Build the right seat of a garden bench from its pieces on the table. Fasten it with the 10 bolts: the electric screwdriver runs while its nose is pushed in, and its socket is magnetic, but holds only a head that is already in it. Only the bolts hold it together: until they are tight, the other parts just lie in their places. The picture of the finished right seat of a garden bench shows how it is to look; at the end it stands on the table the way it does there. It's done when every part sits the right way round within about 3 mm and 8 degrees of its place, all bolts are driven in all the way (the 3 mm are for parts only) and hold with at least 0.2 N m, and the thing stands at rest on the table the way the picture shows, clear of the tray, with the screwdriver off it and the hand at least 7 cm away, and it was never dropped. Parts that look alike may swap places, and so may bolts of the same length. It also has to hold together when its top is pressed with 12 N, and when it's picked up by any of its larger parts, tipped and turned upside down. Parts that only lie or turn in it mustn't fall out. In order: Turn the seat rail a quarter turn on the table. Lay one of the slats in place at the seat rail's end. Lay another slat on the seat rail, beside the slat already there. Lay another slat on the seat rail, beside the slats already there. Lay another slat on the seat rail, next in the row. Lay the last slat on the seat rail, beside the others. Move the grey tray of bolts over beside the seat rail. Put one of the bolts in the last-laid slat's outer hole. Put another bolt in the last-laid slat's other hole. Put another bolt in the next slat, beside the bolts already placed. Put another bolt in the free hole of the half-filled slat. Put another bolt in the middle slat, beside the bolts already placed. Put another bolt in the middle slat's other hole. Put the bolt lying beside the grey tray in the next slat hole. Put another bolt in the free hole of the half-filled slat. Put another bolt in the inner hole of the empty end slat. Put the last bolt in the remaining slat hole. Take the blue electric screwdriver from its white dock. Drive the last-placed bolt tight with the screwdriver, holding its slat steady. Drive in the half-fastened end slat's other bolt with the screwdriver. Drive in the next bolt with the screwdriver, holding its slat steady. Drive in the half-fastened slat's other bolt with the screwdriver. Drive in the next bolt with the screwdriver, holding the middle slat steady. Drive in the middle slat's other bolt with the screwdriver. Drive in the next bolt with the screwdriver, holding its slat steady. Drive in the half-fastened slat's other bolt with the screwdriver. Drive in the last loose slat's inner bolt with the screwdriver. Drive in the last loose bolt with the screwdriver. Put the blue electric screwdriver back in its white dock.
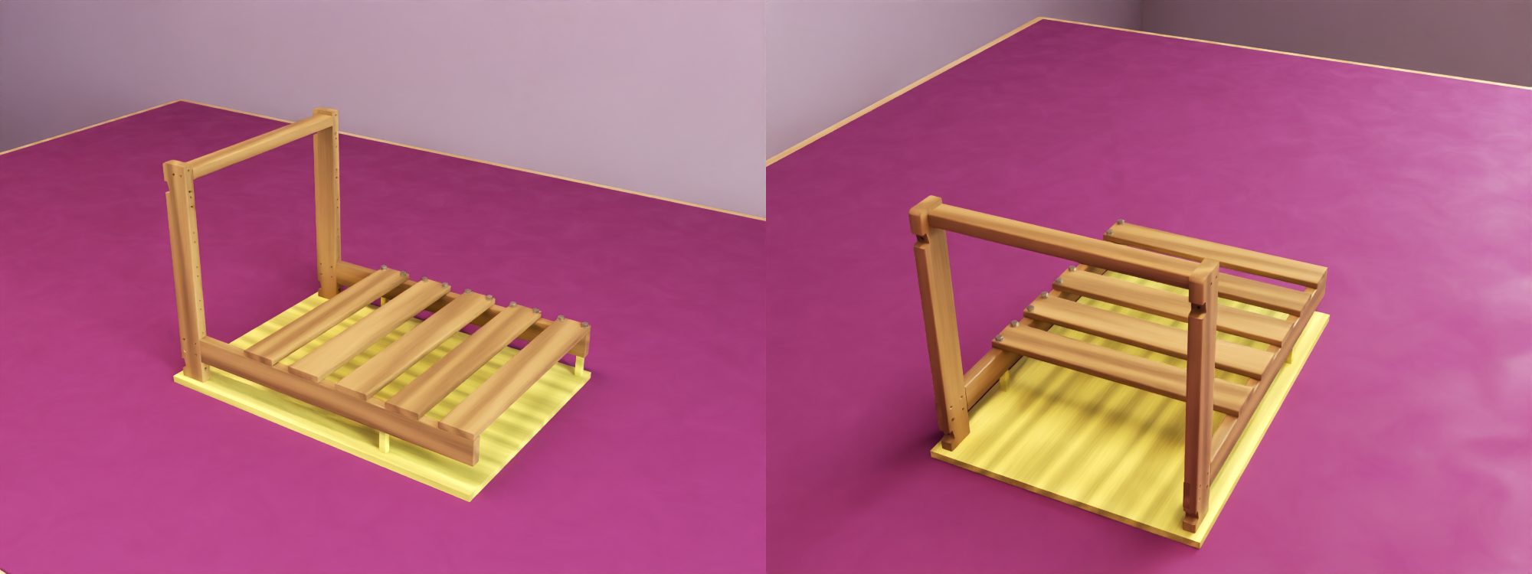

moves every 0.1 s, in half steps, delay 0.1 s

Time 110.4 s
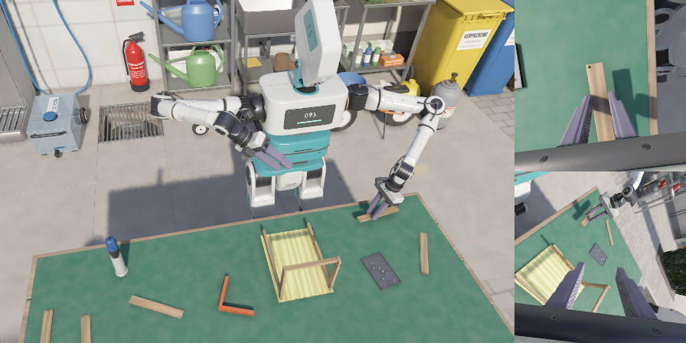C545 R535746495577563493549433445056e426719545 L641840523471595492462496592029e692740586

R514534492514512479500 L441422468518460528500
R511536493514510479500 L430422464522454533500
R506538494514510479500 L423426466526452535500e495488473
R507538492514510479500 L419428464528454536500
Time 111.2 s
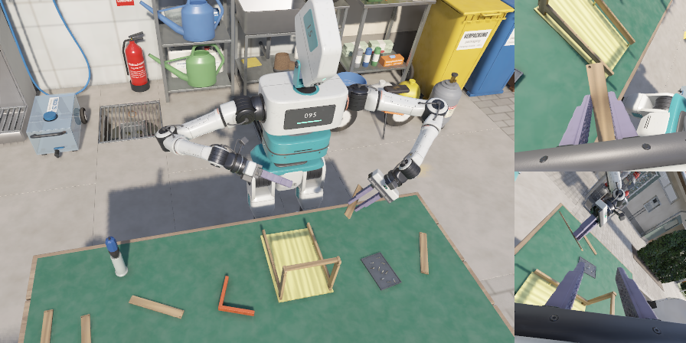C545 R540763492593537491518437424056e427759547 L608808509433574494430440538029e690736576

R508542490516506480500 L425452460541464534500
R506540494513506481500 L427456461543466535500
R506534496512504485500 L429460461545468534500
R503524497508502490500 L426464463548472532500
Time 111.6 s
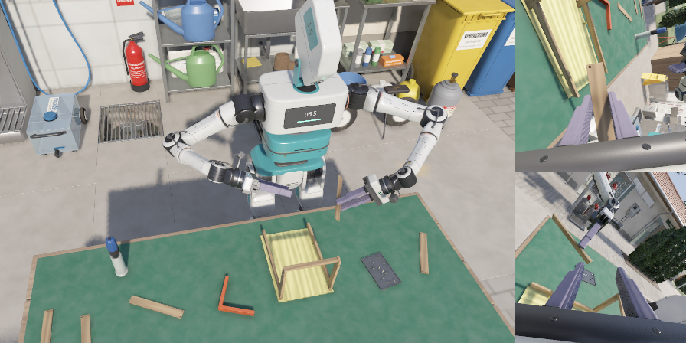C545 R542773491597524491506444417056e431772554 L591797500417556496444417496029e686737565

R501514498504502495500 L424472464550474533500
R501508498503500499500 L426480464550476533500
L430482464552480534500
R500498500500500500500 L430486464554484532500
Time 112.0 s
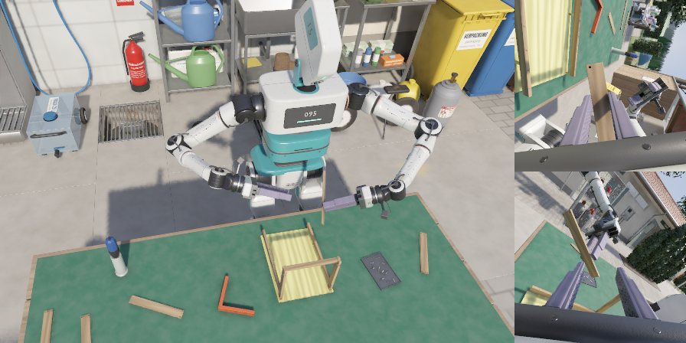C545 R542776490598520491503447415056e433777556 L575791492406535497470416454029e679744554

L432490465553488530500
L441492470545490527500
R500500500 L451492476539494523500
L466496481528496517500e470520478
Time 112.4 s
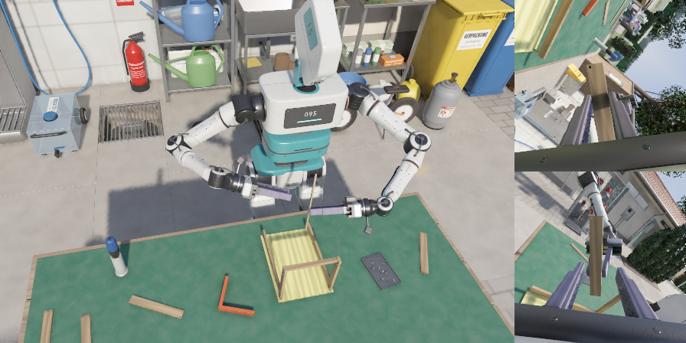C545 R542775490598520491503447415056e433777556 L561788485401513499492436423029e669754544

L480500491517498511500
L491502497509498505500
hold
hold
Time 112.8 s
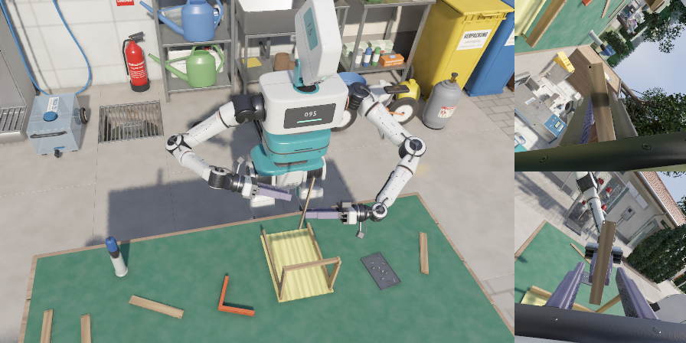C545 R542776490597520491503447415056e433777556 L556788482400506499498446416029e664758540

hold
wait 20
R504500499
R511502500
R520504497
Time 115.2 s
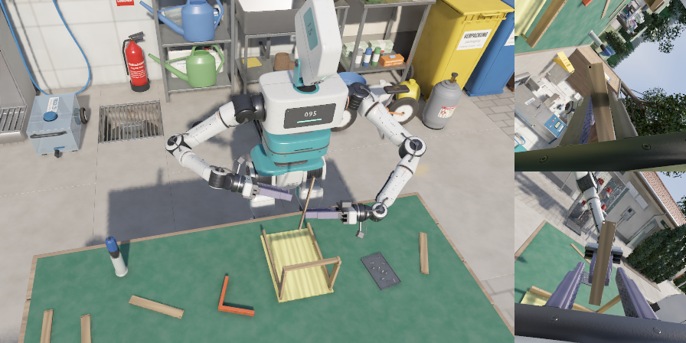C545 R543775490598520491503447415056e433777556 L557788482400506499498445416029e664758541

R532508495503500499500
R543508492
R550508491
R546508491502500501500
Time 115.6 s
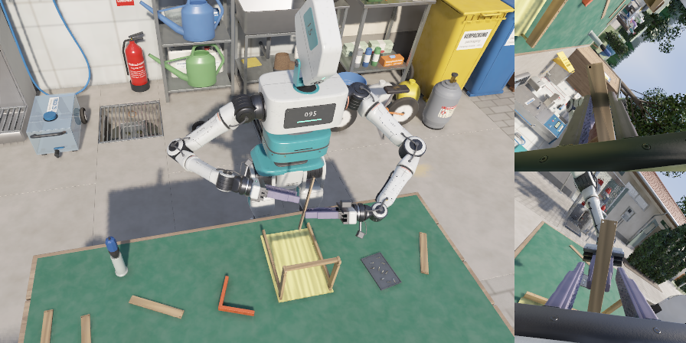C545 R551777489598520491503448415056e435778551 L557788482400506499498445416029e664758541

R538508495
R529506498
R520504499
R511502498
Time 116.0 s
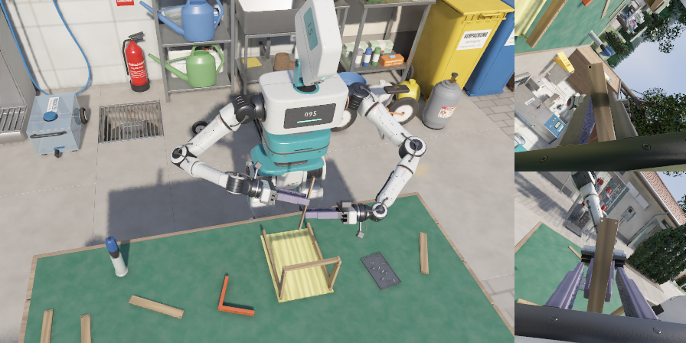C545 R559779488598520492503448414056e439781544 L557788482400506499498445416029e664758541

R507502498
R504500499
R502500501
hold
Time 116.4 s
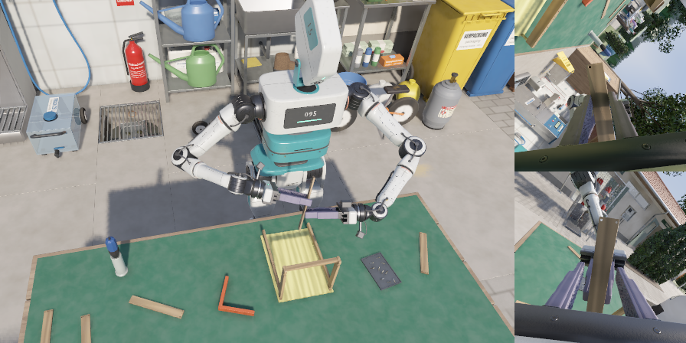C545 R560779488598520492503449414056e441782543 L557788482400506499498445416029e664758541

R500500500501500498460
R500500500501500498460
R500500500500500500460
hold
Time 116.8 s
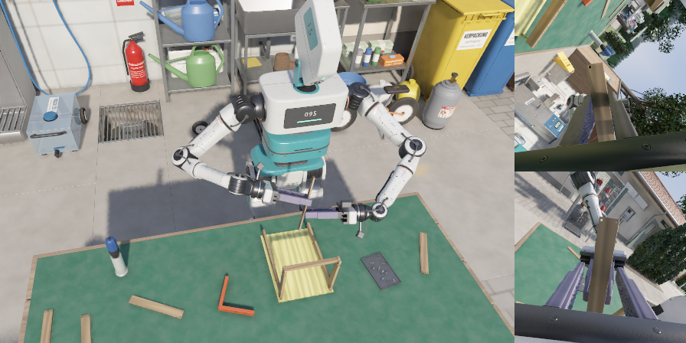C545 R560779488598519492503449414056e441782543 L557788482400506499498445416029e664758541

R500500500500500500460
R499500502500500500469
hold
hold
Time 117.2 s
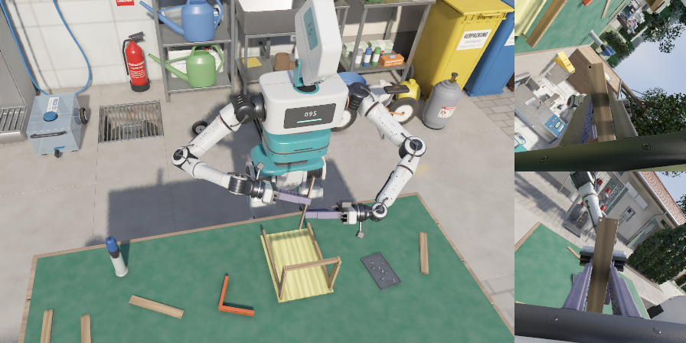C545 R560779488598519491503449414029e441782543 L556788483400506499497445416029e664758541

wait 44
L501500498500500500523
hold
hold
hold
R500500500
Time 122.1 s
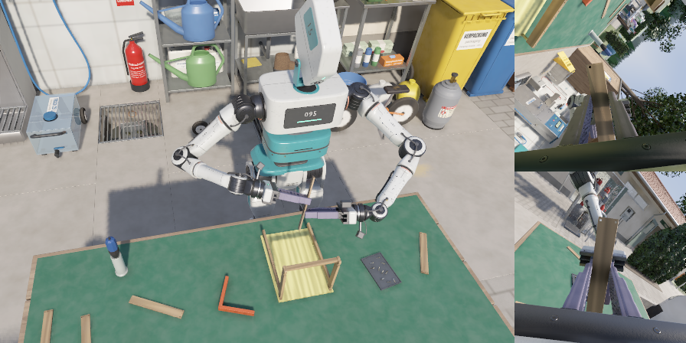C545 R560779488598519491503449414029e441782543 L557788482400506499497445416035e664758540

hold
L499500502
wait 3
R498500499 L503500499
R496498499 L509498499
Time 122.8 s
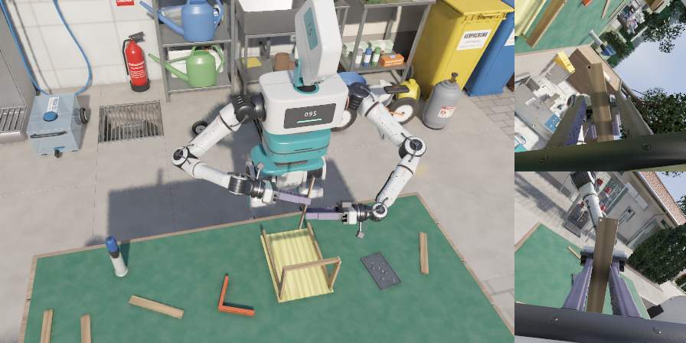C545 R560779488598519492503449414029e441782543 L557788482400506499497445416052e664757540

R490498498 L522496499
R484498503 L536496500
R482494502504502501500e481480506 L551498501
R482492498513504505500 L563502502497500497500
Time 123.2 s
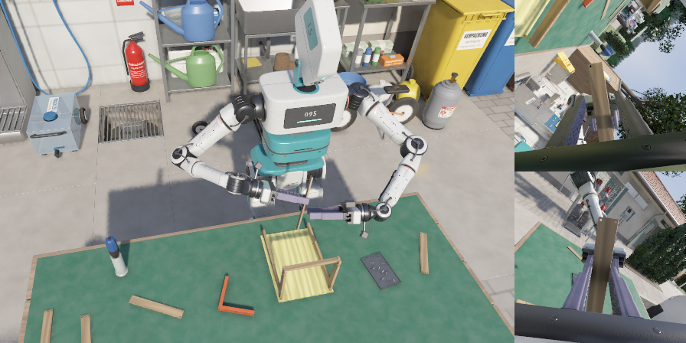C545 R558778488598519492503449414029e439781544 L561787482400506499497445416052e666757542

R483490494524506509500 L572508501493500491505
R488486487536510511500 L580514502487500484500
R494486481548516515500 L584522503478500477500
R500486477555520518500 L587530500472502471500
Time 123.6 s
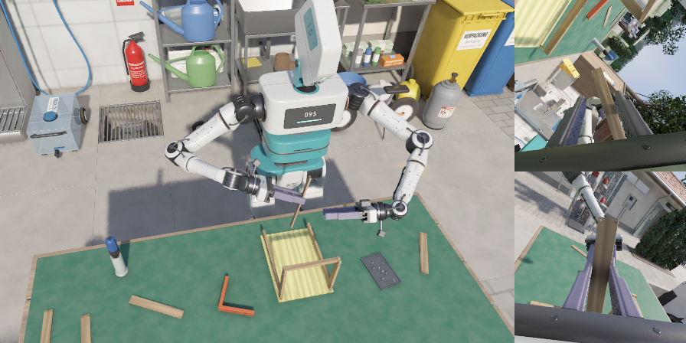C545 R555776487596527491501466406029e435772541 L577789483401513498494441420055e673753548

R503488475560524517500 L590538499470504466497e525462524
R503492474562528518500 L594542500469504463500
R505494474561532520500 L597540503469506463500
R503496475558534521500 L597538503471508464507
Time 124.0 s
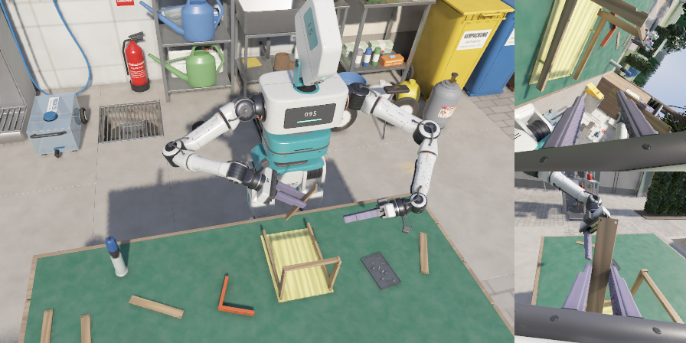C545 R555774482589544490485509401029e436763530 L598797483407537494476428435057e679746554

R499498478556538521500 L595540503471512462500
R499502478555540518500 L593544502471514462500
R500508477553542519500 L594542498473514463500
R500516477550544520500 L597540497476514461500e507476511
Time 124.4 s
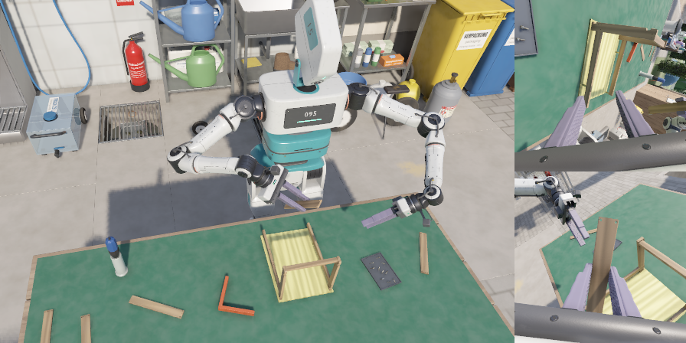C545 R555773478578562490456544422029e443760518 L619807484420560489450425456054e683741560

R500522477546548519500e538492461 L599538498476516459500
R499528478544550518500 L597538501478520460500e507484511
R499534478544552518500 L599540504481520459500
R500536477540554519500 L599538498481520459500
